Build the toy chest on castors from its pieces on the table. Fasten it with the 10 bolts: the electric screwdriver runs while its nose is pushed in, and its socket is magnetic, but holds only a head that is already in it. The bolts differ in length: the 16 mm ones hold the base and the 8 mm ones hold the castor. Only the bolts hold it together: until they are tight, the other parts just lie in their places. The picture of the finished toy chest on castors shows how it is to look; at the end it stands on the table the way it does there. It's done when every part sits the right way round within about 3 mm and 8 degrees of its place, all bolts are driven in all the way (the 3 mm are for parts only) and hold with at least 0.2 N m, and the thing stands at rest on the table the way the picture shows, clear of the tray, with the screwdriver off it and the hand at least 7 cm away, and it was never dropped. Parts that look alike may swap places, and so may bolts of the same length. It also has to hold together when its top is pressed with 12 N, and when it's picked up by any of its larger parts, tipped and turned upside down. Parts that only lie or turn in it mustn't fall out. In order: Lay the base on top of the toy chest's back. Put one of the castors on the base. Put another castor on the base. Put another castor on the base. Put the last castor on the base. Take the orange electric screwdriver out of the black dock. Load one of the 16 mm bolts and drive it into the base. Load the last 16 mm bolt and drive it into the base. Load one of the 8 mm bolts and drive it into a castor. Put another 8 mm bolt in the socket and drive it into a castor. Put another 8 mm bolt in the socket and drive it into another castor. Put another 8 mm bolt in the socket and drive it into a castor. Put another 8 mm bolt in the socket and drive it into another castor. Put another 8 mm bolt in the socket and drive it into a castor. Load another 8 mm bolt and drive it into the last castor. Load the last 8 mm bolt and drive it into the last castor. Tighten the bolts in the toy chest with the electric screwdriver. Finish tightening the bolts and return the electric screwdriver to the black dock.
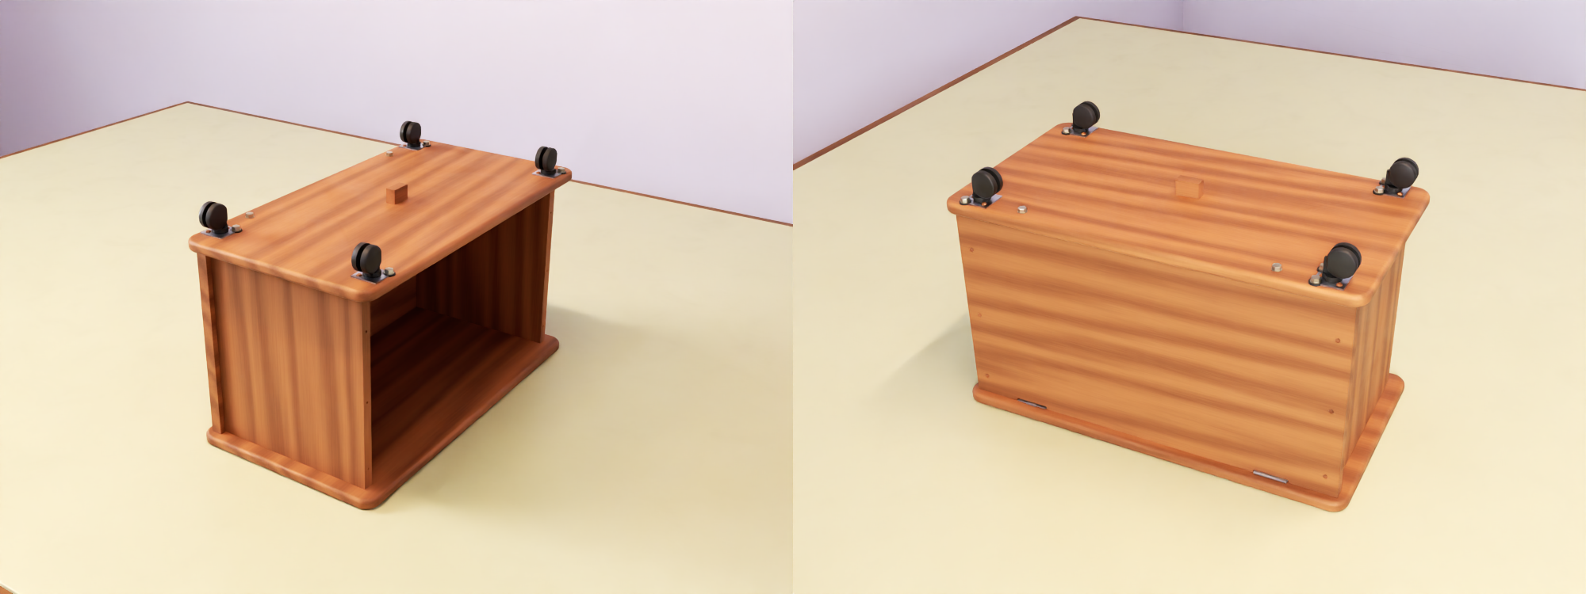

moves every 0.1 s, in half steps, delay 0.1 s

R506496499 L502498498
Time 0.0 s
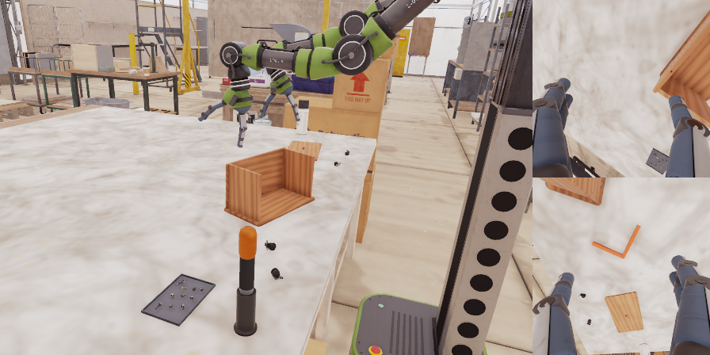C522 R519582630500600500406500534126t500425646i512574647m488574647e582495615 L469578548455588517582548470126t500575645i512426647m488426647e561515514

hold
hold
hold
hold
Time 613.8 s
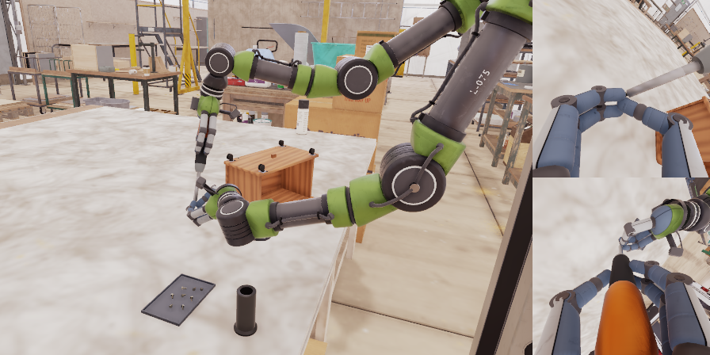C522 R462578490490586450534456417019t500481644i512519645m488515646e560529502 L460610473433541562542452577000t500504629i512497631m488496631e567560406

L502514490
L500514490t500501500
L502512492i500500499
L501510494
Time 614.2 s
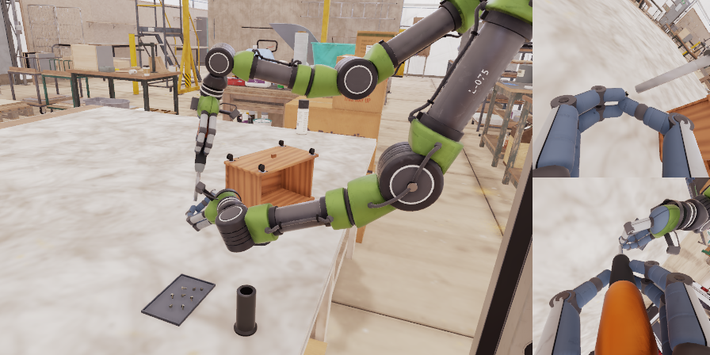C522 R462578490490586450534456417019t500481644i512519645m488515646e560529502 L460613471433541562542451577000t500505630i512496631m488496631e566560405

hold
hold
Li500501500
hold
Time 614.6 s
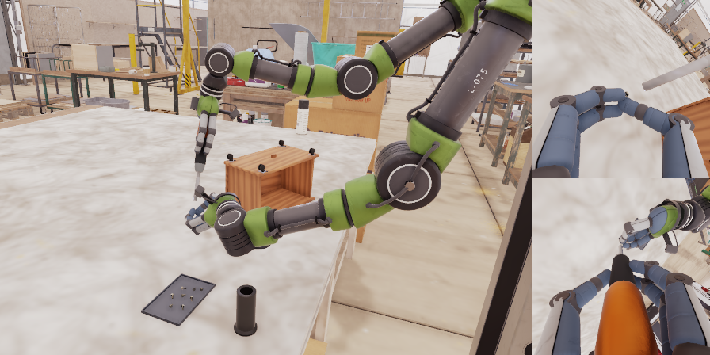C522 R462578490490586450534456417019t500481644i512519645m488515646e560529502 L460614470433541562542451577000t500505629i512496631m488496631e565560405

hold
hold
hold
hold
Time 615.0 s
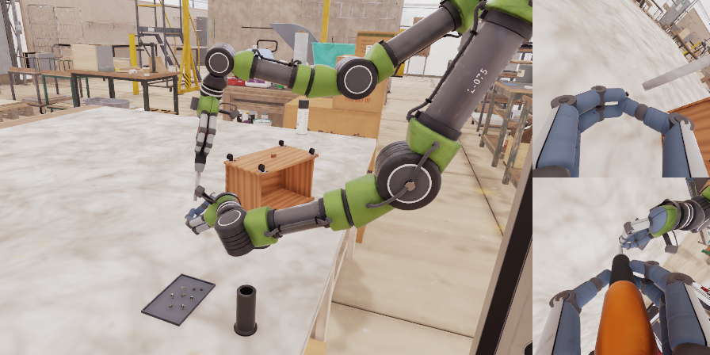C522 R462578490490586450534456417019t500481644i512519645m488515646e560529502 L460614470433541562542452577000t500505629i512496631m488496631e565560405

Lt500498499i500502499m500503499
hold
hold
Lt500499500
hold
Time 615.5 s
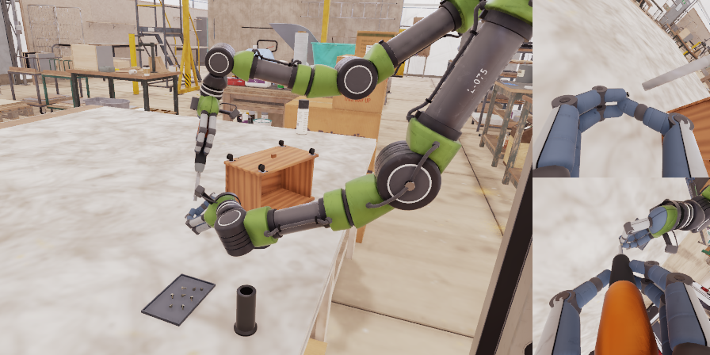C522 R462578490490586450534456417019t500481644i512519645m488515646e560529502 L460614470433541562542452577000t500504629i512497631m488496631e565560405

R504492503
R500486508
R497476514
R497470516
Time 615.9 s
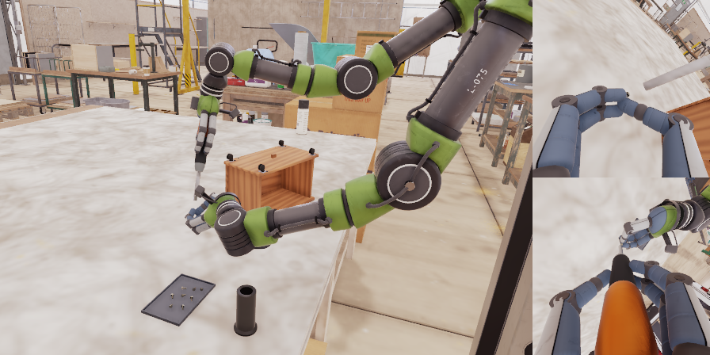C522 R461577490490586450534456417019t500481644i512519645m488515646e560529502 L460614470433541562542452577000t500504629i512497631m488496631e565560405

R497470514i500486495
hold
hold
hold
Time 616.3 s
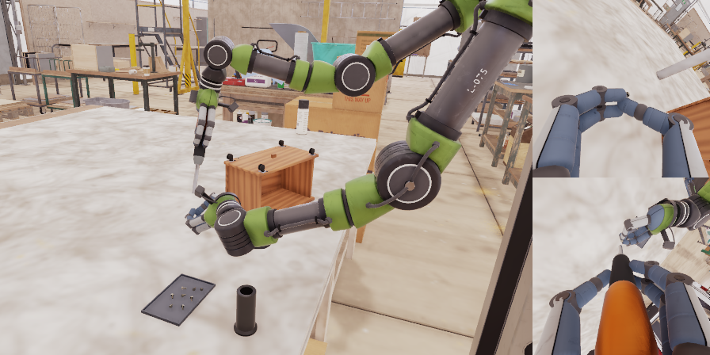C522 R460573492490586450534456417019t500481644i512519646m488515646e559527503 L460614470433541562542452577000t500504629i512497631m488496631e565560405

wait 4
L504494503t500498499i500502499m500503499
L505486507t500497498i500503498m500504498
L506476511
L507470516t500501501i500499500m500499500
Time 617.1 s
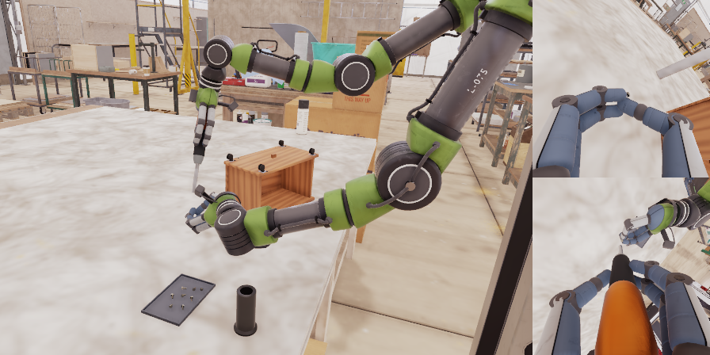C522 R460573492490586450534456417019t500481644i512519646m488515646e559527504 L460614471433541562542452577000t500504629i512497631m488497631e565560405

L505470515
L504478511
Lm500501499
hold
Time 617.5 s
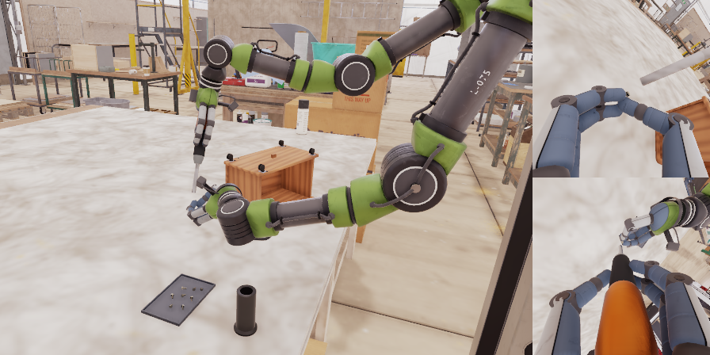C522 R460573492490586450534456417019t500481644i512519646m488515646e559527504 L461609473433541562542452577000t500504629i512496631m488495631e568561406

Lt500500499
hold
R504494501
Lt500499500i500501499m500502499
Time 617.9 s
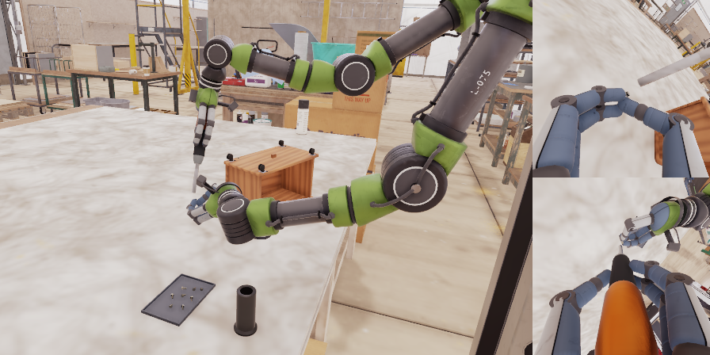C522 R460573492490586450534456417019t500481644i512519646m488515646e559527504 L461609473433541562542452577000t500505629i512496631m488496631e568561406

hold
hold
hold
Lt500497498i500503498m500504498
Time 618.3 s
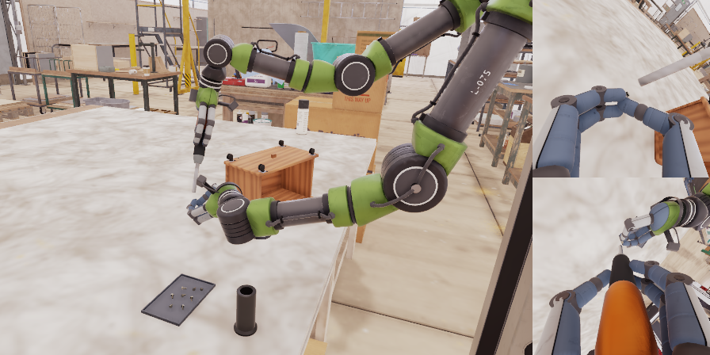C522 R460573492490586450534456417019t500481644i512519646m488515646e559527504 L461609473433541562542452577000t500504629i512496631m488496631e568561406

hold
hold
Lt500501501i500499500m500500499
hold
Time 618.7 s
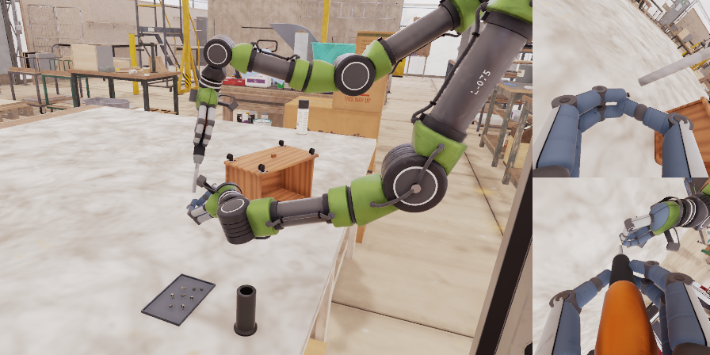C522 R460573492490586450534456417019t500481644i512519646m488515646e559527504 L461609473433541562542452577000t500503628i512497630m488497630e568561406

hold
Lt500499499i500501499
Lm500502499
hold
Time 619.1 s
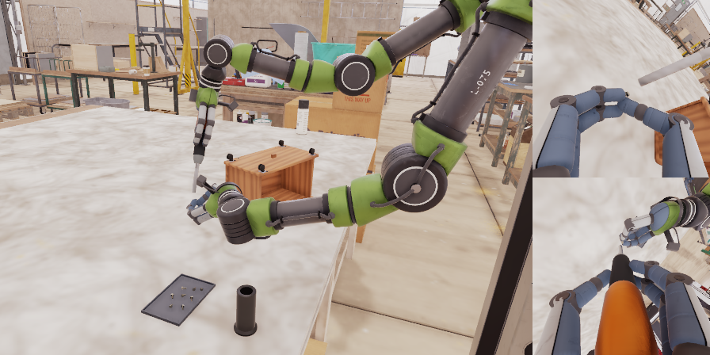C522 R460573492490586450534456417019t500481644i512519646m488515646e559527504 L461609473433541562542452577000t500504629i512496631m488496630e568561406

hold
hold
Lt500497499i500504499m500504499
hold
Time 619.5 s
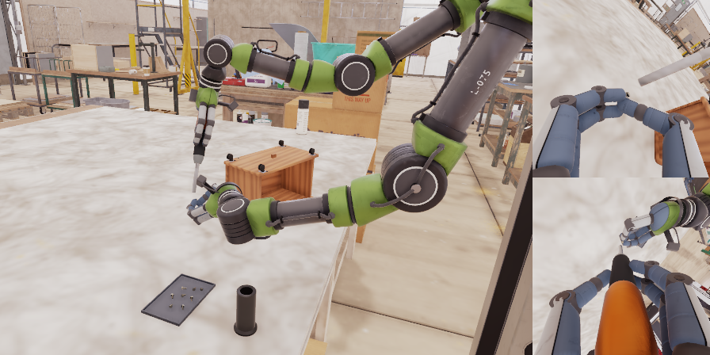C522 R460573492490586450534456417019t500481644i512519646m488515646e559527504 L461609473433541562542452577000t500504628i512496630m488496630e568561406

Li500503499
Lt500501501i500499500m500499500
hold
hold
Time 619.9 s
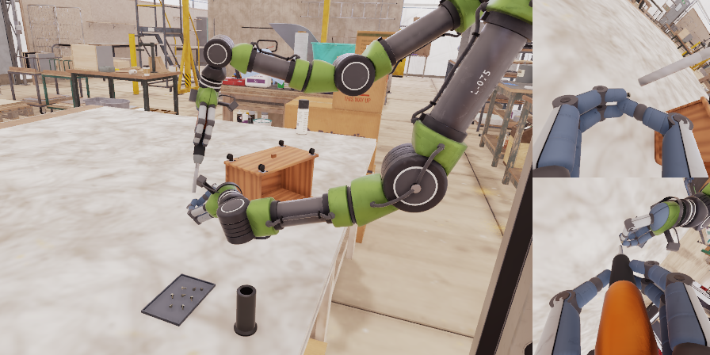C522 R460573492490586450534456417019t500481644i512519646m488515646e559527504 L461609473433541562542452577000t500504629i512497631m488497631e568561406

Lm500501499
hold
Ri500485494
hold
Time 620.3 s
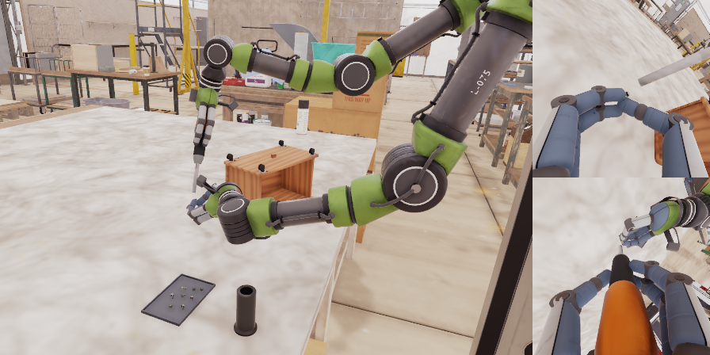C522 R460573492490586450534456417019t500481644i512519646m488515646e559527504 L461609473433541562542452577000t500504629i512496631m488496631e568561406

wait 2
R504494503
R505488507
R506476513
R508458522
R511440529
R512428533
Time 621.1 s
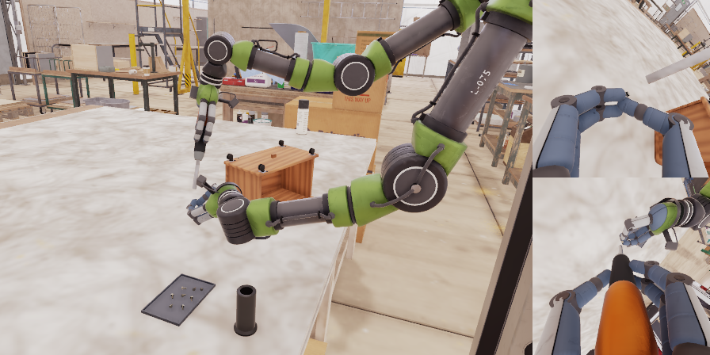C522 R461570494489586450534456417019t500481644i512519646m488515646e559527504 L461609473433541562542452577000t500504629i512496631m488496631e568561406

R512426533
R509440528
R506458522
hold
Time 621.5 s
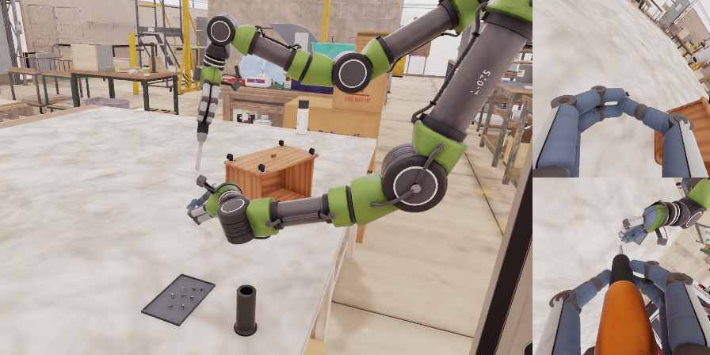C522 R462559500489586451534456417019t500481644i512519646m488515646e558526507 L461609473433541562542452577000t500504629i512496631m488496631e568561406

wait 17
Rm500486495
hold
hold
hold
hold
hold
hold
hold
Rm500486494
R502498500
R501506496
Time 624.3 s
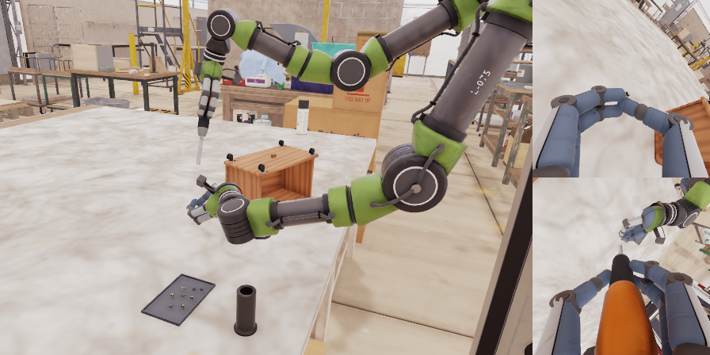C522 R462556501490586450534456417019t500481644i512519646m488515646e557525508 L461609473433541562542452577000t500504629i512496631m488496631e568561406

R500516488
R501536476
R501550465
R499560461
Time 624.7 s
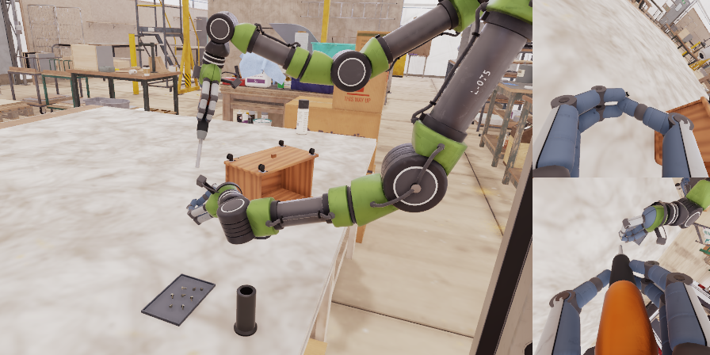C522 R462559499490586450534456417019t500481644i512519646m488515646e557525507 L461609473433541562542452577000t500504629i512496631m488496631e568561406

R501558464
R503546472
R504530480
hold
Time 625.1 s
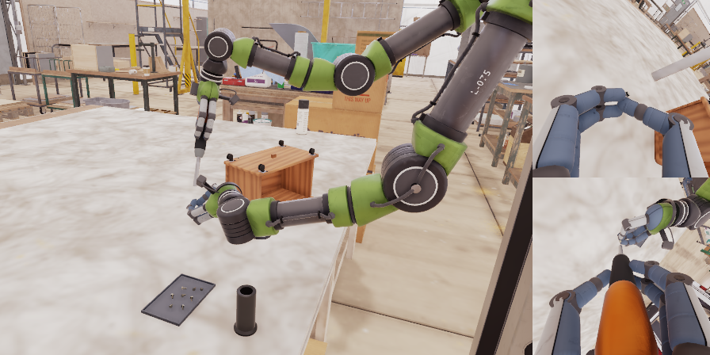C522 R461570493490586450534456417019t500481644i512519646m488515646e559527504 L461609473433541562542452577000t500504629i512496631m488496631e568561405

R503502496
hold
hold
hold
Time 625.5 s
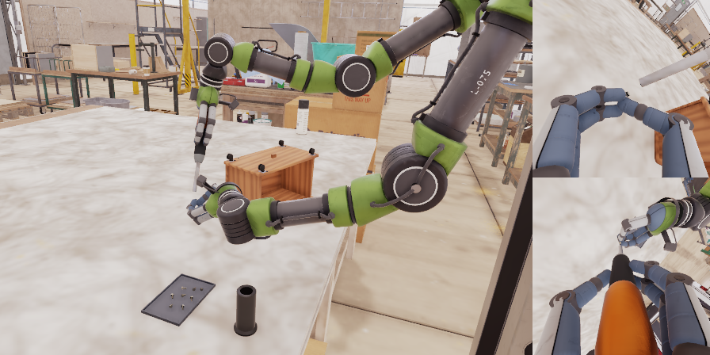C522 R461572491490586450534456417019t500481644i512519646m488515646e559528503 L461609473433541562542452577000t500504629i512496631m488496631e568561406

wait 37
R504500499500506498500
R507504497501514494500
R509508494502522490500
R510510492502524488500
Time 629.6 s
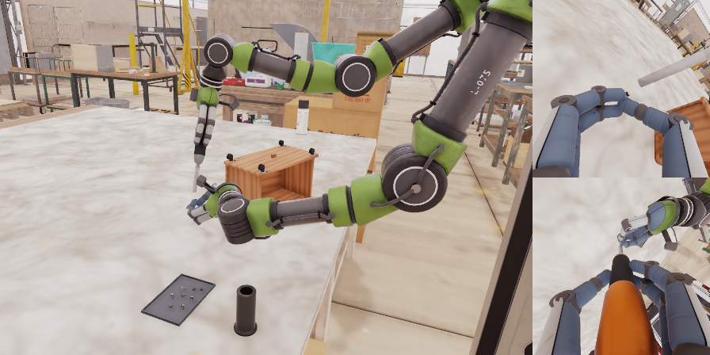C522 R461572491489586451531456416019t500481644i512519646m488515646e559528503 L461609473433541562542452577000t500504629i512496631m488496631e568561406

R508510491502518490500
R505510493501510494500
R505508497
R504506499
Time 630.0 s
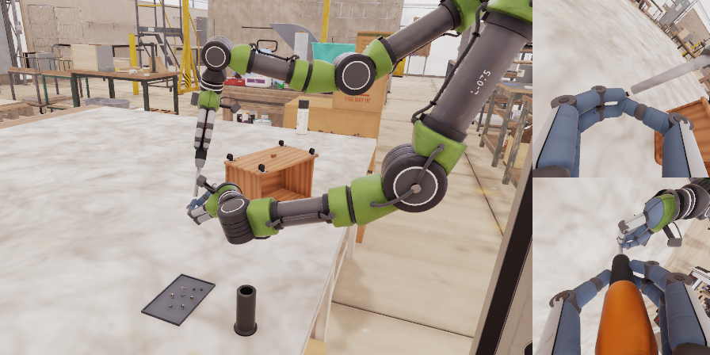C522 R462575490489588453518455412019t500481644i512519646m488515646e558526501 L461609473433541562542452577000t500504629i512496631m488496631e568561406

R504504499
hold
R504500501501492504500 Lt500497498i500504498m500505498
R502498500502484509500
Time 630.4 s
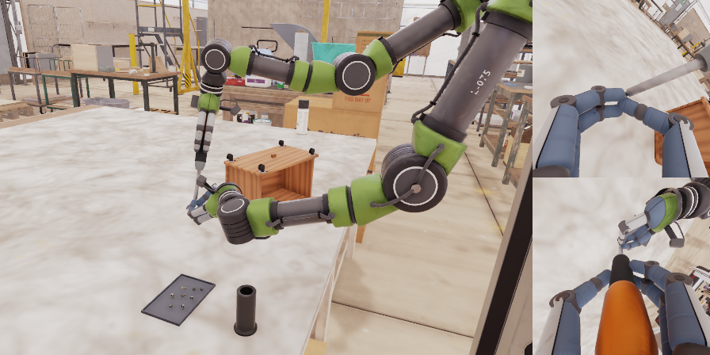C522 R462576489489588453518455412019t500481644i512519646m488515646e558526501 L461609473433541562542452577000t500504629i512496631m488496631e568561406

R502498500502496502500 Lt500500499i500501499m500501500
R502494500498522489500 L504496501t500501501m500499500
R502494498500518492500 Li500500499
R507494497501490506500 Lt500496499i500504498m500504498
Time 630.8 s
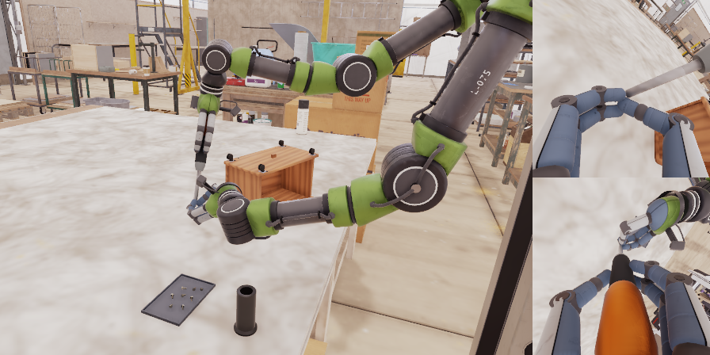C522 R462576489489588453519456412019t500481644i512519646m488515646e558526501 L461609473433541562542452577000t500504629i512496631m488496631e568561406

R508496500501488506500 L502500500t500496498
R509498504499512496500
R505500505499512494500
R499500504501488506500 Lt500502501i500499500m500499500
